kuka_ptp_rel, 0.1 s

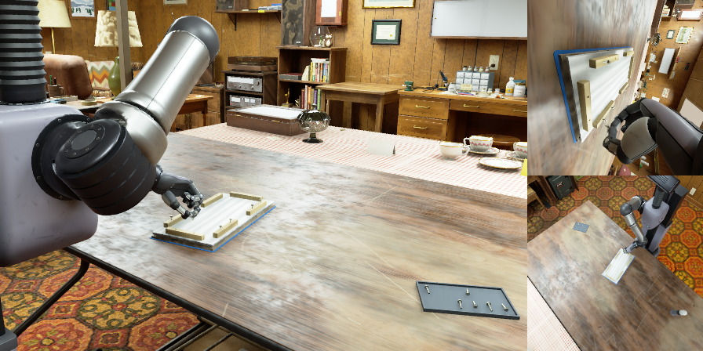R joints 127 -10 53 119 78 86 -87, 392 13 63, 15 -71 -69, 97 23 -2, 0, tips 15 34 90, 16 45 91, 5 37 59, -8 34 53. Torso joints 654. Base. Camera -301 -707 438, 76 59 -27, 62 -79 1

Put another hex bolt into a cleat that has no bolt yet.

PTP_REL {A1 -3.10, A2 2.04, A3 1.66, A4 -0.02, A5 -2.31, A6 3.43, A7 -0.92}
